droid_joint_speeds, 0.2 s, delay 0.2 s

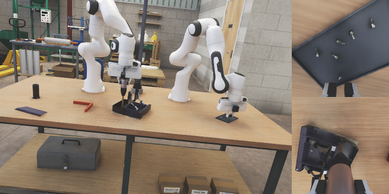R joints 37 8 -4 129 0 44 34, 511 -69 209, 1 0 -100, -1 -100 0, 37. L joints -3 27 -28 139 37 21 -49, 435 644 40, 0 0 -100, -25 97 0, 11. Camera 1781 46 527, -95 2 -30, -1 99 10

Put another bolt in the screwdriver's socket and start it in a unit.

[0.00, 0.00, 0.00, 0.00, 0.00, 0.00, 0.00, 0.66, -0.09, 0.08, 0.11, -0.02, 0.09, -0.06, -0.10, 0.86]
